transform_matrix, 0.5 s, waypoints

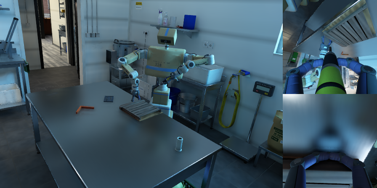R 392 -222 -2, 11 14 -98, -80 60 0, 0, tips 0 -9 129, 0 5 130. L 393 31 262, 6 -75 -66, 98 15 -9, 25, tips 0 22 130, 0 -19 130. Base. Camera 2334 156 894, -92 -16 -37, -20 98 7
right matrix: -0.591 -0.799 0.109 0.392 -0.786 0.601 0.144 -0.222 -0.181 0.000 -0.984 -0.002; gripper: 0.000; thumb: 0.000 -0.009 0.129; index: 0.000 0.005 0.130
left matrix: -0.167 0.984 0.056 0.393 0.648 0.153 -0.746 0.031 -0.743 -0.088 -0.663 0.262; gripper: 0.025; thumb: 0.000 0.022 0.130; index: 0.000 -0.019 0.130
base: 0.000 0.000 0.000

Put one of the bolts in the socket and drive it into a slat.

right matrix: -0.597 -0.799 0.072 0.383 -0.793 0.601 0.098 -0.258 -0.121 0.001 -0.993 -0.002; thumb: 0.000 -0.007 0.129; index: 0.000 0.001 0.128
left matrix: -0.167 0.984 0.056 0.393 0.649 0.153 -0.745 0.031 -0.742 -0.088 -0.664 0.263; gripper: 0.010; thumb: 0.000 0.002 0.118; index: 0.000 0.010 0.109
